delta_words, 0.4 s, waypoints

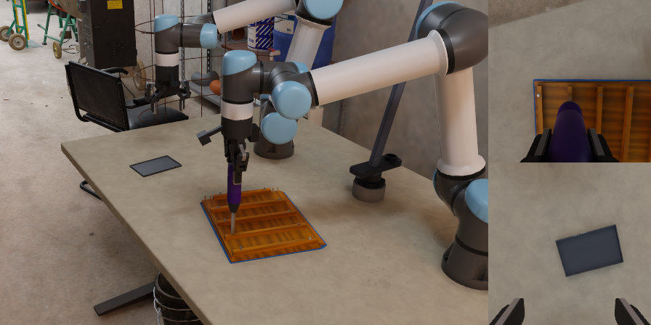R -228 587 1644, 0 100 0, -92 0 -40, 84. L 0 579 1176, 0 100 0, -32 0 95, 36. Camera 1547, 2 43 90, 100 -4 0

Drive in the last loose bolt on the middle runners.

R right 0 L right 1 down 4 tipaway 0 close 10
